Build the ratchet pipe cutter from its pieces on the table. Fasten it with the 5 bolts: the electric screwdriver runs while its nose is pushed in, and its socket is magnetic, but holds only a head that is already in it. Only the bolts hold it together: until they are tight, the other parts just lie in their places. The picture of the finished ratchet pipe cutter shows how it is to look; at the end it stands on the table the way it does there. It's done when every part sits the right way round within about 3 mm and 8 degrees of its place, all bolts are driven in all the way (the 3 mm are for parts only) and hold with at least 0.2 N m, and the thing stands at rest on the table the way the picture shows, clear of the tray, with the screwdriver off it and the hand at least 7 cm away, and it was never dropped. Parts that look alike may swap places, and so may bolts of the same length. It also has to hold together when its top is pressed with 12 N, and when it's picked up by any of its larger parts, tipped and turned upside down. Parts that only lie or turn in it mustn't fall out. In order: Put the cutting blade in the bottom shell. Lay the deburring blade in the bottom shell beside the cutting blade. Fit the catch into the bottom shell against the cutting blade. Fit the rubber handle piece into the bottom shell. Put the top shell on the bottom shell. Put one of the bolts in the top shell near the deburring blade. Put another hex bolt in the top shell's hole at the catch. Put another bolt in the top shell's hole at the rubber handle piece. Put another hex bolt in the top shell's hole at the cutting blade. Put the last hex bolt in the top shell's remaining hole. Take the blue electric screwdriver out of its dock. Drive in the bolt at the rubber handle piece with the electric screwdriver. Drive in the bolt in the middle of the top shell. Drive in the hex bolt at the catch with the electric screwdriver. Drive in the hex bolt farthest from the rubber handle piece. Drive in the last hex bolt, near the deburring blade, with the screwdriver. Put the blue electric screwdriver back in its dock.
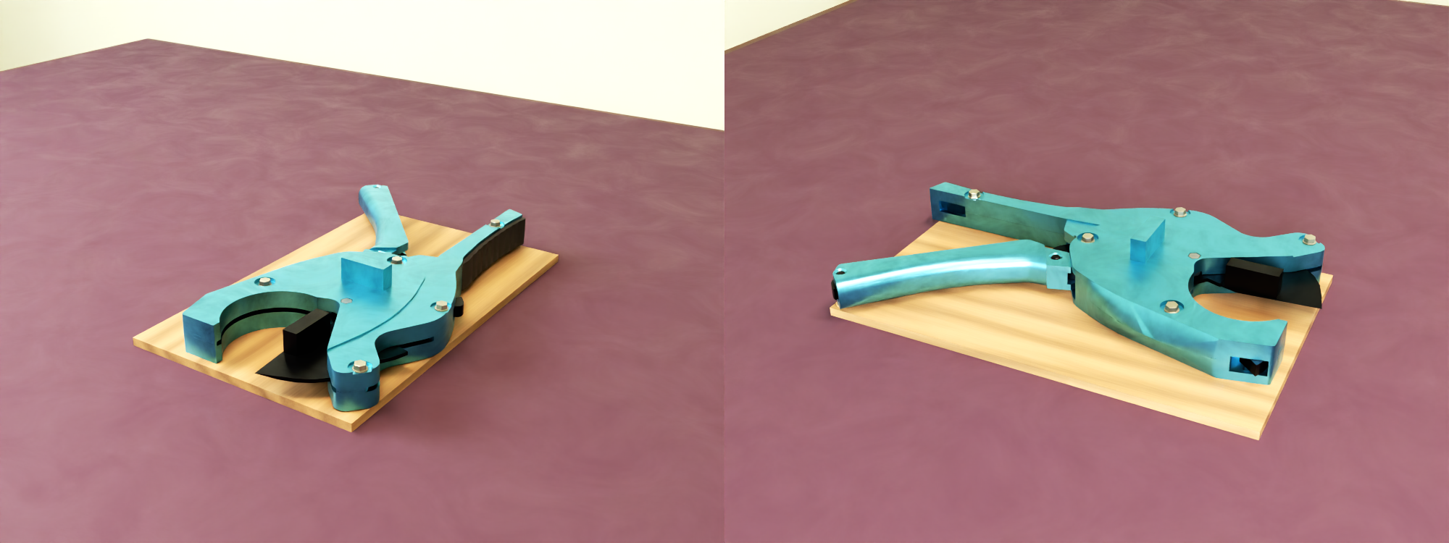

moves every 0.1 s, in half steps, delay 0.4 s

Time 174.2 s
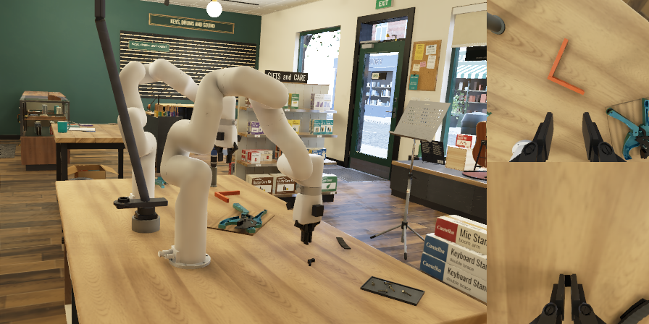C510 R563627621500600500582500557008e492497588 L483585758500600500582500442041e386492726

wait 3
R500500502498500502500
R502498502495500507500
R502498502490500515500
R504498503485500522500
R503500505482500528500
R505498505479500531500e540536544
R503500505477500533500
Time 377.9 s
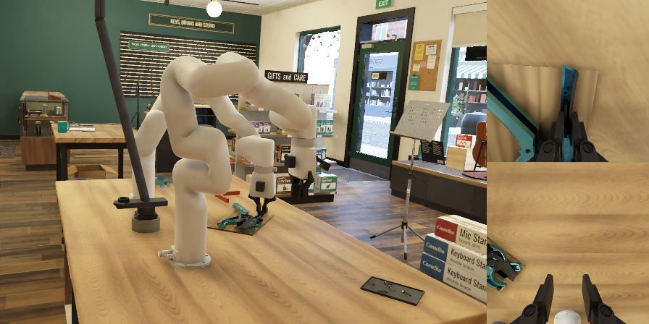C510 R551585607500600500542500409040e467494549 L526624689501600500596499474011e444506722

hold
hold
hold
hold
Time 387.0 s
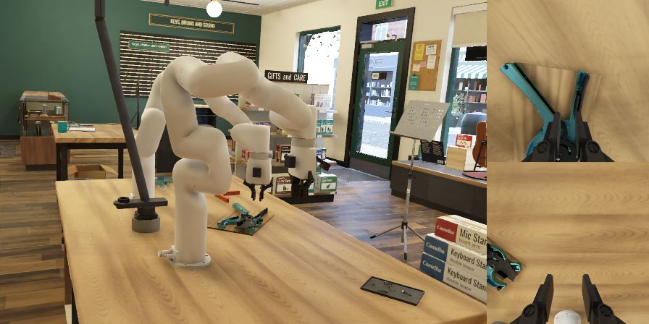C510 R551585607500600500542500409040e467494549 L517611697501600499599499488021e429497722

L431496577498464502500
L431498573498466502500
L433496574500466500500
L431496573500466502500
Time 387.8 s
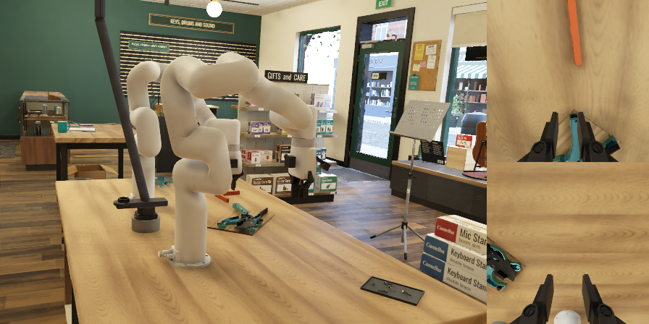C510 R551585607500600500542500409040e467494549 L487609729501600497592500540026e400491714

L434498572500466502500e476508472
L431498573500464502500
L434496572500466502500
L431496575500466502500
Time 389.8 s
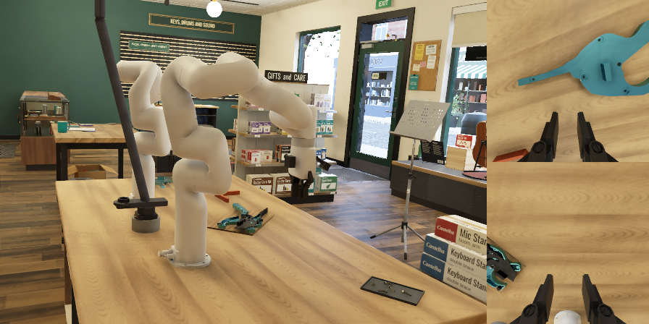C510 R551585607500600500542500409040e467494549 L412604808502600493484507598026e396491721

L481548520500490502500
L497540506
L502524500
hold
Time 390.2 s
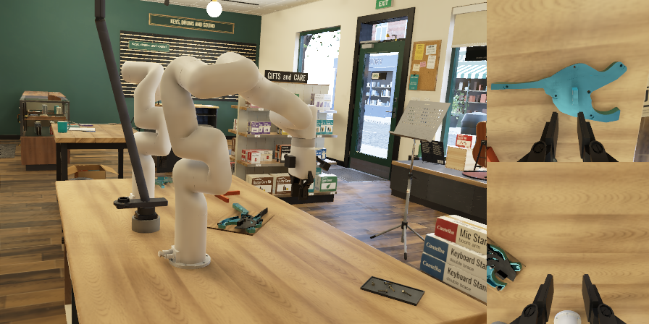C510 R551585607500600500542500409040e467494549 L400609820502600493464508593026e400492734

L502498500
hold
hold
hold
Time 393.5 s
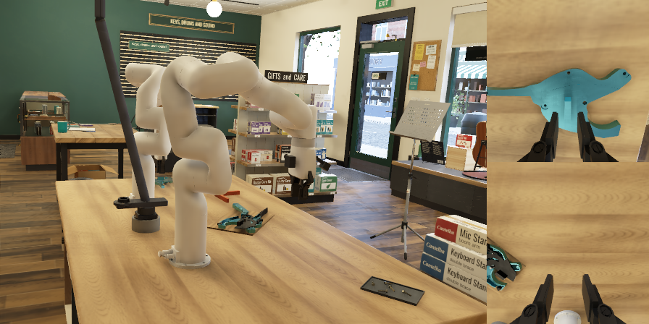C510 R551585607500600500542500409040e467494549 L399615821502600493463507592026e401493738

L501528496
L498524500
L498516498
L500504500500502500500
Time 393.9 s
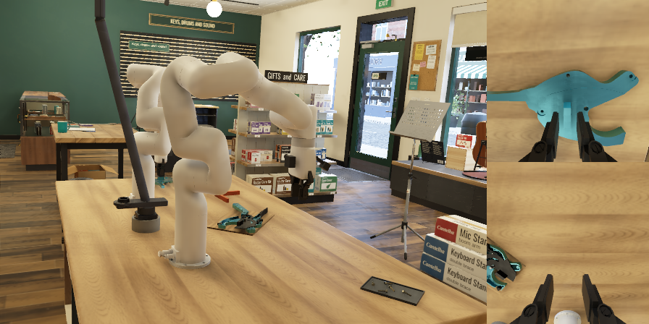C510 R551585607500600500542500409040e467494549 L399620820502600493463507592019e402494742

hold
L500502500500500500481
hold
hold
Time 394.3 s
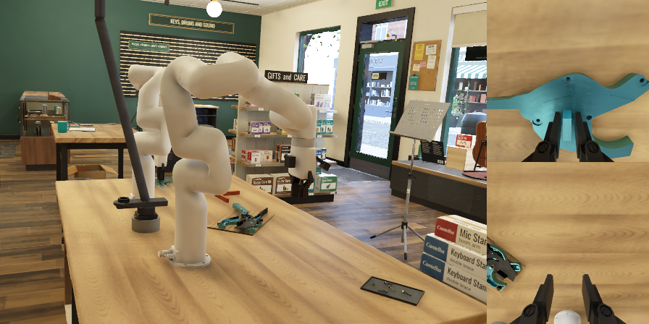C510 R551585607500600500542500409040e467494549 L399623820502600494463507593019e402495744

hold
hold
hold
hold
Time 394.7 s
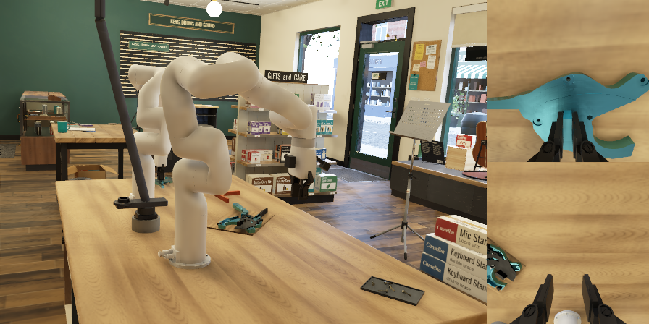C510 R551585607500600500542500409040e467494549 L399624820502600493463507593011e403495744

hold
hold
hold
hold
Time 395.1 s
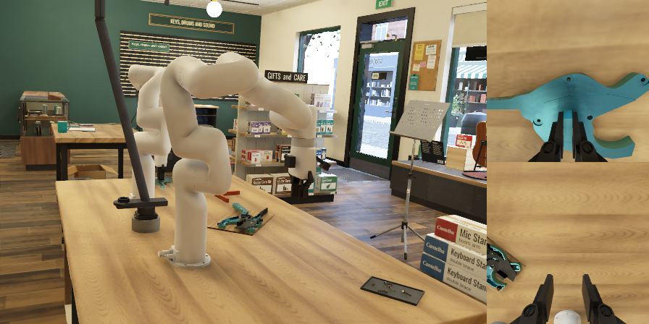C510 R551585607500600500542500409040e467494549 L399624820502600493463507593010e403495744

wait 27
L500490500
L500472500
L502446500
L504424499500498500500
L514422484500492502500
L532432460500480502500
L547456436500472502500
L552470428500466502500e485496417
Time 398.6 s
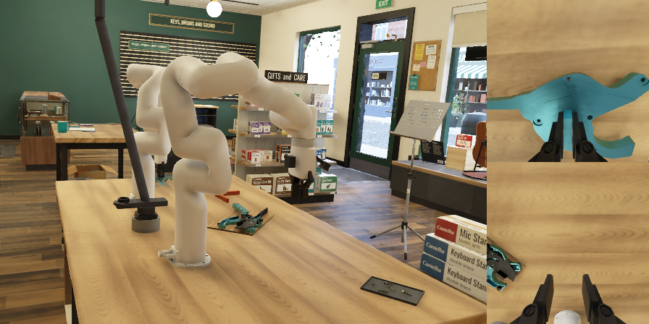C510 R551585607500600500542500409040e467494549 L399618819502600494463507593010e401494739

L557478423500464502500
L555482421500464502500
L558484417500464502500
L558484417500464502500
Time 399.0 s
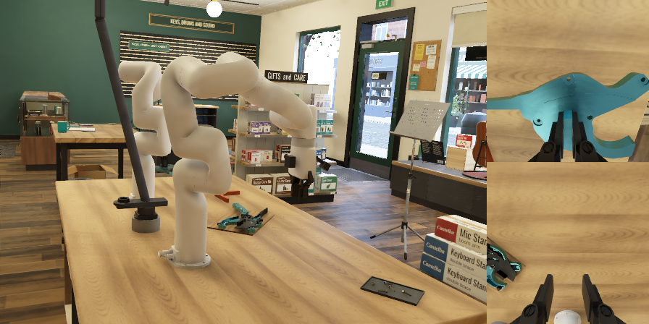C510 R551585607500600500542500409040e467494549 L407603809502600494448506585010e396491718

L562486414500464502500
L562486420500464502500
L562486418500464502500
L560486417500464500500
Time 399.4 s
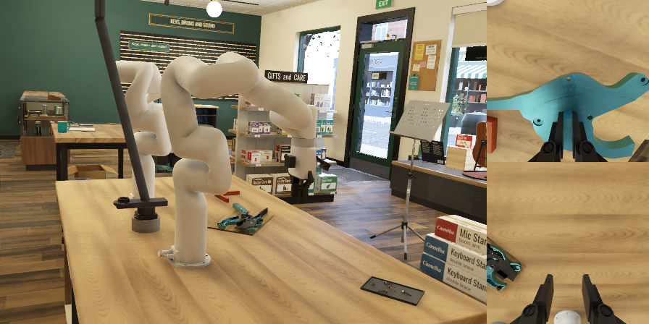C510 R551585607500600500542500409040e467494549 L419600792501600495426504567010e392494700

L560490417498464500500
L562490416498462500500e476534452
L560492419500462500500
L562494418500462500500
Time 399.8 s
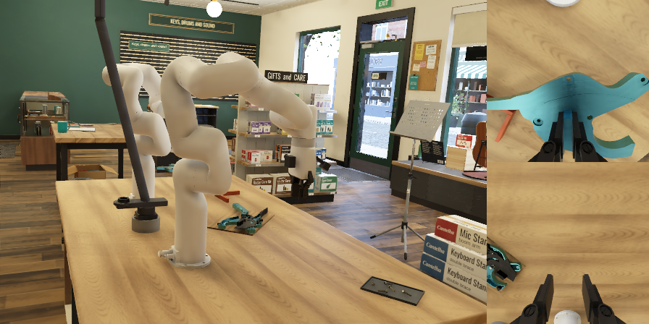C510 R551585607500600500542500409040e467494549 L433597774500600497410502544010e386500685

L562496418498464500500
L564494418500466500500
L564496414500464500500
L562496416498464500500
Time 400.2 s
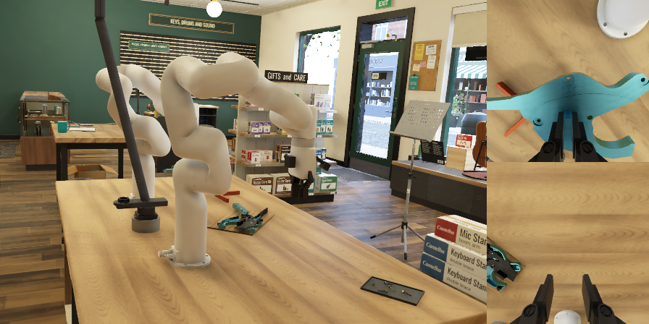C510 R551585607500600500542500409040e467494549 L446596755501600497401501516010e380508676

L564496414498464500500e501504494
L560498413500464500500
L560502413500464500500
L562502414498464500500
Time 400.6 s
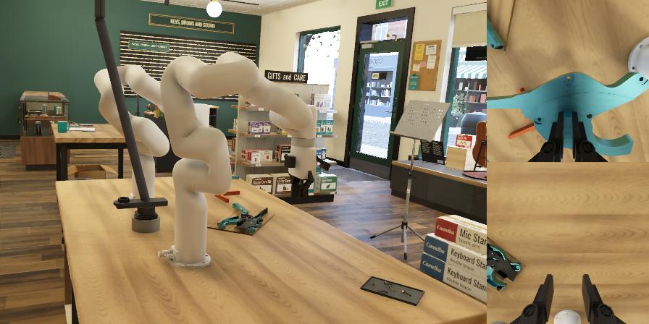C510 R551585607500600500542500409040e467494549 L459596737500600498401500488010e377510674

L564502416498464500500e527498494
L566502414500464498500
L564506416500464498500
L564506414500462500500
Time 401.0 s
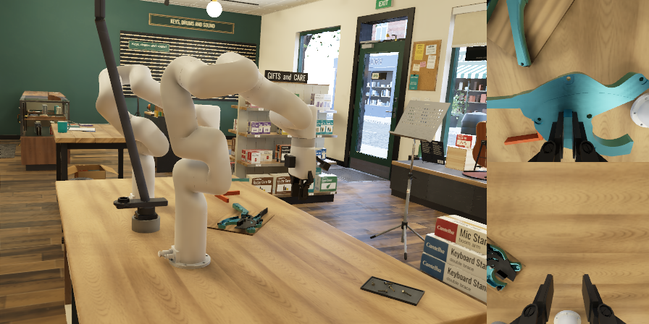C510 R551585607500600500542500409040e467494549 L471596719500600499408499461010e380510673

L562506414500462500500e543508482
L562506416500464498500
L562508418500466498500
L562510416500464498500
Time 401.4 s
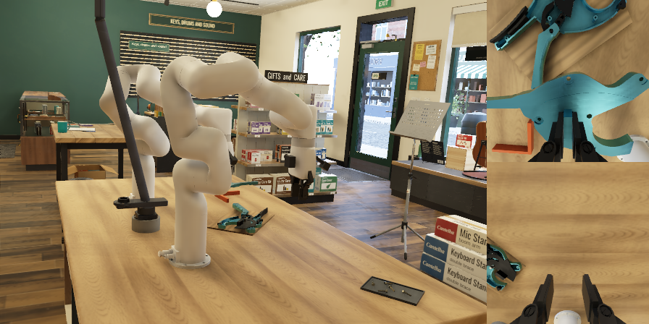C510 R551585607500600500542500409040e467494549 L485598701500600499423499436010e387510670

L560516417498464498500
L562520418498466498500
L551532436500472498500
L534548456500482500500
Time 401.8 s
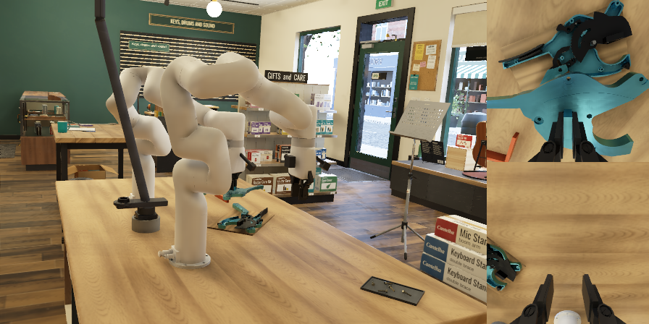C510 R551585607500600500542500409040e467494549 L498600683499600500444500417010e397514665

L517556482498492500500
L509548495
L502532500
L500512502500500498500
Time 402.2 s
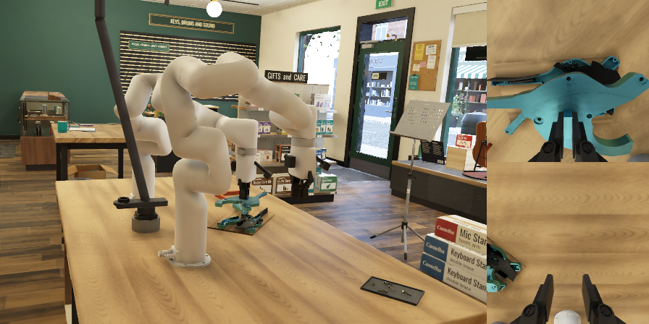C510 R551585607500600500542500409040e467494549 L509607667499600501465501406010e407522659

hold
hold
hold
hold
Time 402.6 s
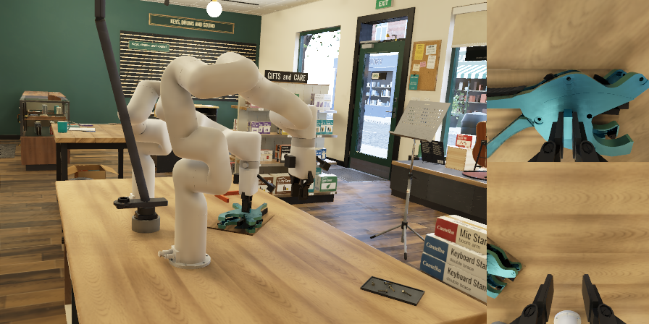C510 R551585607500600500542500409040e467494549 L510616666499600500467500406010e409525657

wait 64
L502496500500500502500
L504496503499498504500
L504496503499498504500
hold
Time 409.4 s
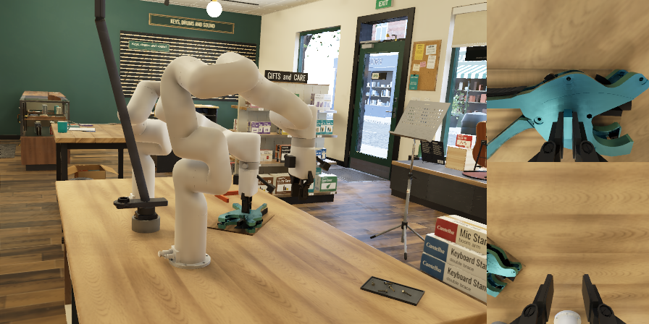C510 R551585607500600500542500409040e467494549 L510616666500600500467500406010e408525657

hold
hold
hold
hold
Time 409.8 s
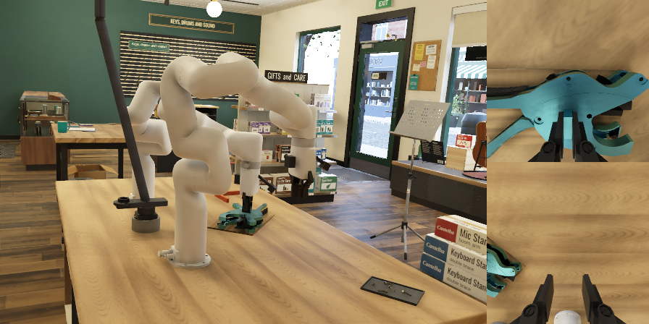C510 R551585607500600500542500409040e467494549 L511616666497600500468499405010e410525658

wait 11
L500500500
L498500500
L498502500500500498500
L498502500
L498504500500502500500
L500504500
hold
hold
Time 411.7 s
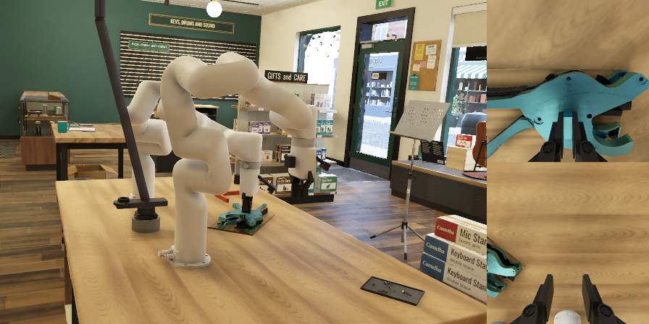C510 R551585607500600500542500409040e467494549 L511617666498600500468499405010e409525657

hold
L498500498
hold
Le499506496
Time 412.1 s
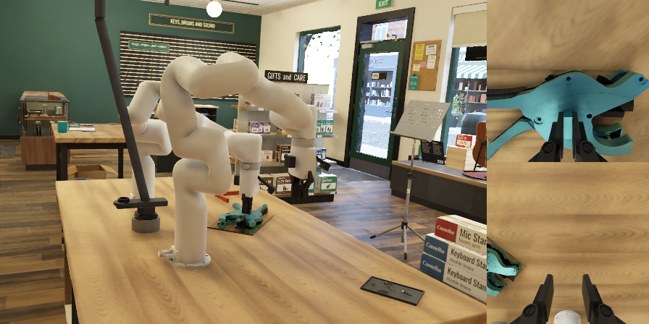C510 R551585607500600500542500409040e467494549 L511617666498600500467500406010e410525657

hold
hold
hold
hold
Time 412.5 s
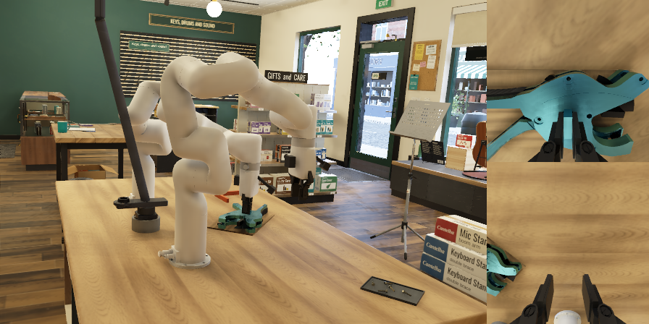C510 R551585607500600500542500409040e467494549 L511617666498600500467500406010e410525657

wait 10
L498500498
L498502498
hold
hold
hold
hold
hold
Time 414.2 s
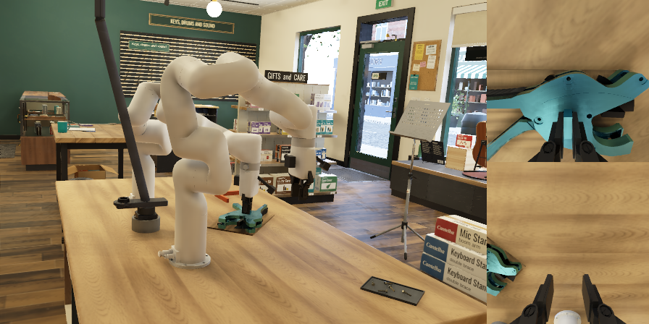C510 R551585607500600500542500409040e467494549 L511618666499600500467500406010e409526657

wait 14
L500500498
L500502498
hold
hold
L500498498
hold
hold
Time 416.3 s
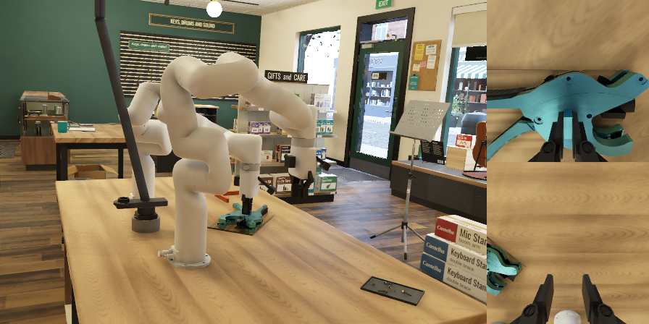C510 R551585607500600500542500409040e467494549 L511618666498600500467500406010e410526657

hold
hold
hold
hold
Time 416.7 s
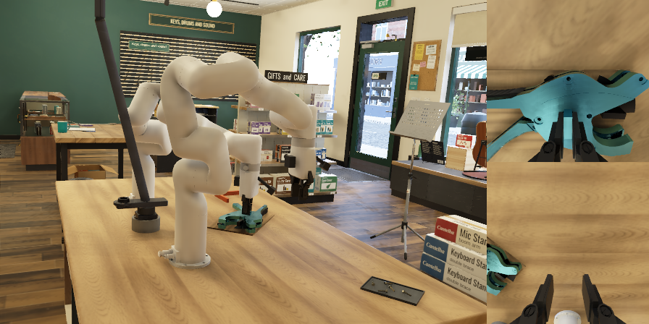C510 R551585607500600500542500409040e467494549 L511618666498600500467500406010e410526657

hold
hold
hold
hold
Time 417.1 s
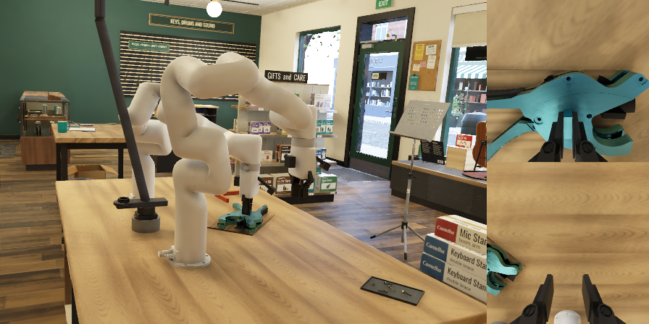C510 R551585607500600500542500409040e467494549 L511618666498600500467500406010e410526657

hold
hold
hold
hold
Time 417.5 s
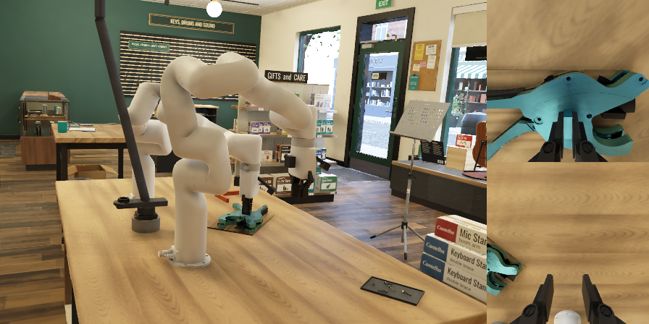C510 R551585607500600500542500409040e467494549 L511618666498600500467500406010e410526657

hold
hold
hold
L500500498498502502500
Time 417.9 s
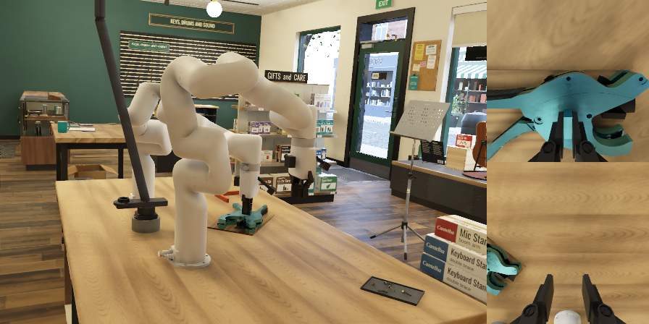C510 R551585607500600500542500409040e467494549 L511618666498600500467500406010e410526657

L500502498496504501500
L500504498
hold
hold
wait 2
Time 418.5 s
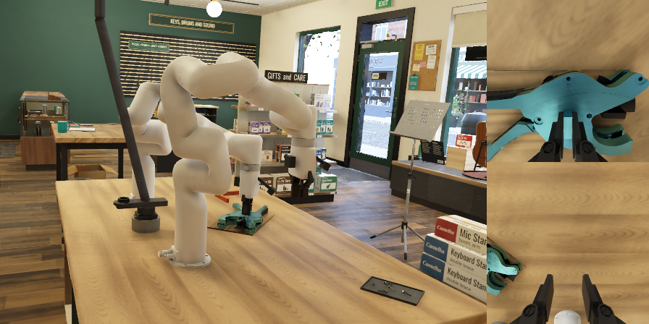C510 R551585607500600500542500409040e467494549 L511619666498600499466499406010e410526657

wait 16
L500500498
L500504498498500500500
L500504498498498500500
L500506500
L500504498
L500502498
L500502498500500500500
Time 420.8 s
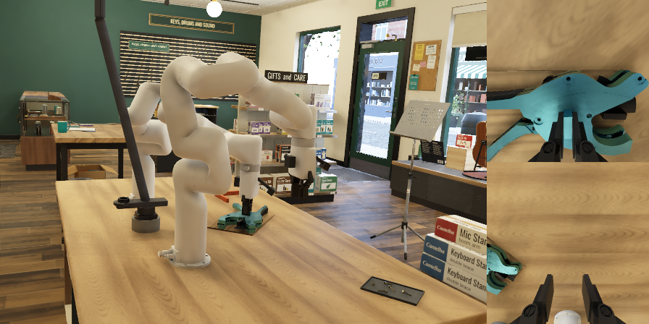C510 R551585607500600500542500409040e467494549 L511619666498600499466499406010e411526657

L500504498
hold
hold
hold
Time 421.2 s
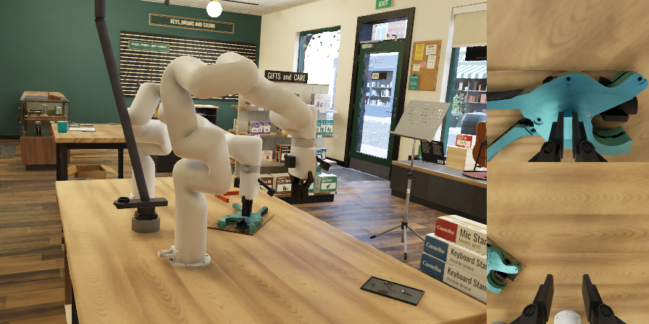C510 R551585607500600500542500409040e467494549 L511620666498600499467498406010e411526657

hold
hold
L500506498
hold
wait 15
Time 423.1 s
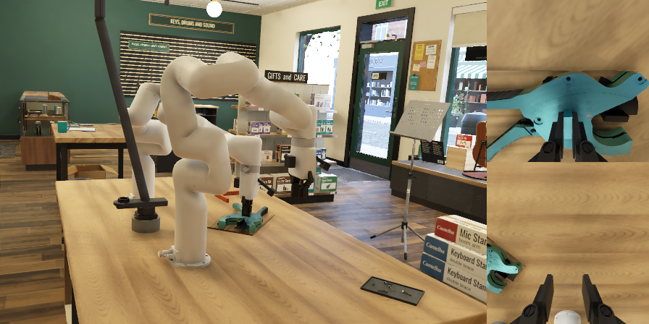C510 R551585607500600500542500409040e467494549 L511620666498600499467498406010e410526657

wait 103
R505502493496504499500 L500504500500500502514
R517508480490514497500 L500502500500500502513
R531514466485526494503 L500500500500500502516
R545520450479538491503
R555524437476546487484 L502490502
R558528431472548484500 L500476500
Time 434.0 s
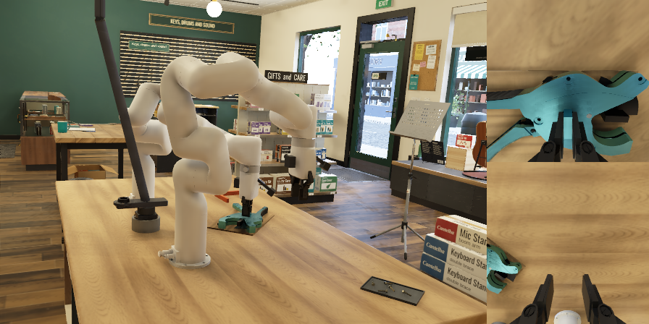C510 R552586606501600498540498408040e468493550 L511620666498600499467499406012e410527656

R559530427470550480471 L500456502
R558528429473548476500 L499444504
R559528423474550472500 L495440520
R560528430474548470500 L483454552
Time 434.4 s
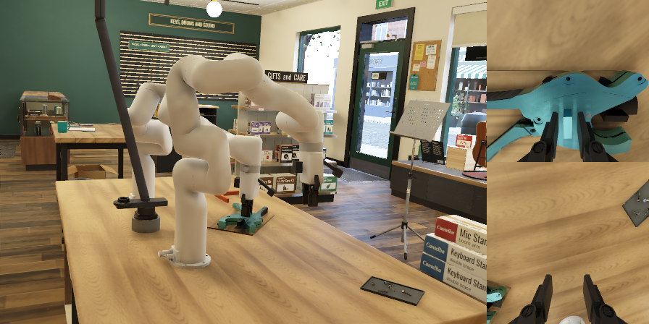C510 R563590594505598481510481402043e473491561 L511619666498600499467498406026e410526657

R560530428472546466500 L473466579
R560528428475544464500e551520568 L470478589
R560528428475544460500 L469482591
R560528430475542458500 L469484595e486488510
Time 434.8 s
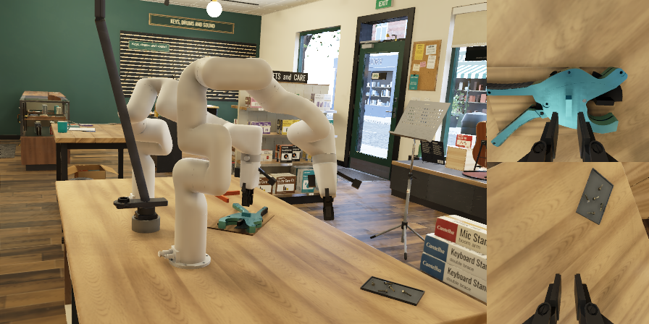C510 R575596579511591459470464412014e482492574 L510607669498600499467498406026e407520660

R558528431476538456500e559546573 L469482595
R558524429478536455500 L469484591502500500500
R562528428479534451500e563568571 L471482595
R562528432479530449500 L469482591
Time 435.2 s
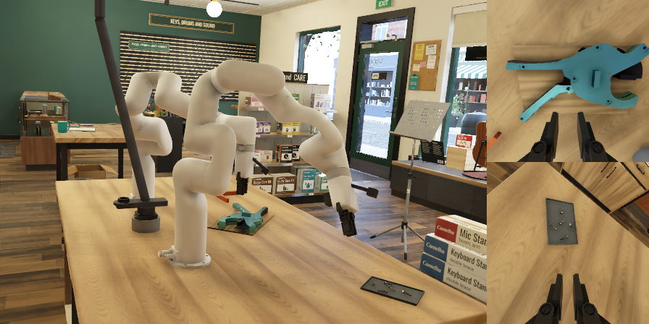C510 R589603563516577438433462436014e493499590 L503602689498600498467498406026e403516663

R555536439480526455500 L471482593500500500500
R538552461486516468500e553582542 L471484591
R522560475491510479500 L473482593
R512554488 L471482595502500498500
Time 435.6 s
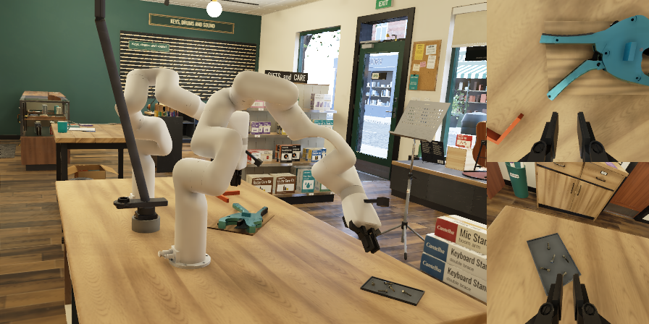C510 R600608550519562424411478459014e503508601 L497599707499600499467499406026e403514665

R506538499 L471484593e522490515
R503516496 L471484591
L469482591
L465482590
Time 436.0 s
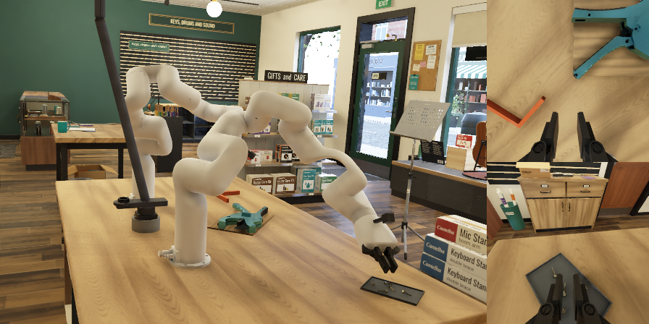C510 R609620540521547414403499475014e516528612 L490594730499600499467499406026e406509670

L467480594
L471482593e529480540
L473482595
L474484583
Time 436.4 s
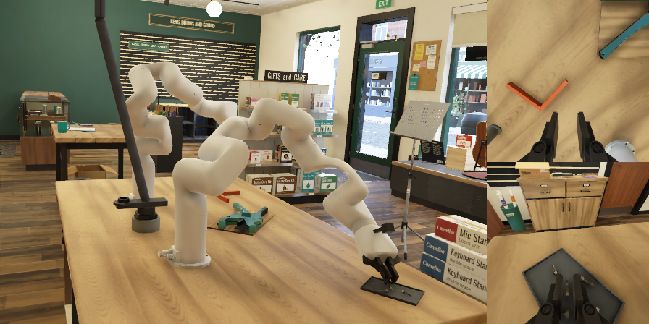C510 R609623540522547414403499475014e517530612 L483590750500600499466499406026e411506676

L473484575502498498500
L480490556
L489494535
L496498516
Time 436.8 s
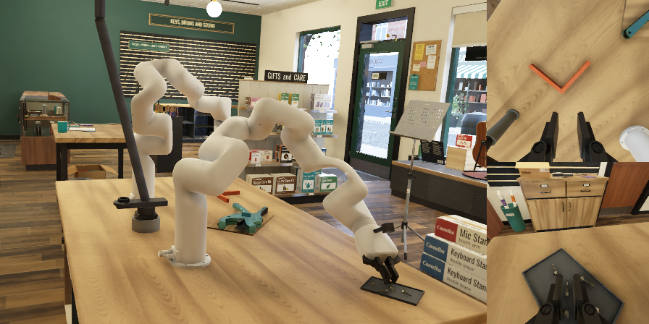C510 R609623540522547414403499475014e517530612 L477587767500600499466499406026e416502684

hold
hold
hold
hold
